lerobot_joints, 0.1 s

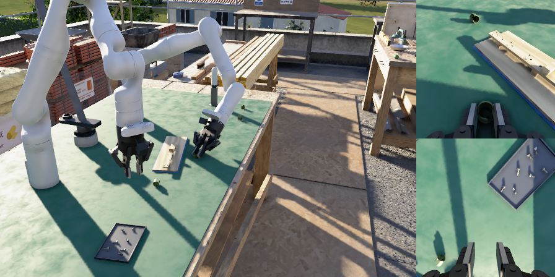R joints 26 28 48 109 -25 55 -5, 459 -390 163, 0 0 -100, -63 -77 0, 26. L joints -9 67 -28 84 -30 52 128, 512 41 24, -28 -73 -62, -93 36 0, 19. Camera 958 -1223 702, -28 86 -42, 95 31 1
{"right_j1.pos": 25.5, "right_j2.pos": 28.0, "right_j3.pos": 48.4, "right_j4.pos": 108.5, "right_j5.pos": -25.4, "right_j6.pos": 54.7, "right_j7.pos": -4.8, "right_grip.pos": 31, "left_j1.pos": -9.1, "left_j2.pos": 66.9, "left_j3.pos": -28.4, "left_j4.pos": 84.0, "left_j5.pos": -30.4, "left_j6.pos": 51.7, "left_j7.pos": 128.1, "left_grip.pos": 23}

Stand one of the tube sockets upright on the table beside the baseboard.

{"right_j1.pos": 25.5, "right_j2.pos": 28.0, "right_j3.pos": 48.4, "right_j4.pos": 108.5, "right_j5.pos": -25.4, "right_j6.pos": 54.7, "right_j7.pos": -4.8, "right_grip.pos": 31, "left_j1.pos": -9.1, "left_j2.pos": 66.9, "left_j3.pos": -28.4, "left_j4.pos": 84.0, "left_j5.pos": -30.4, "left_j6.pos": 51.7, "left_j7.pos": 128.1, "left_grip.pos": 43}
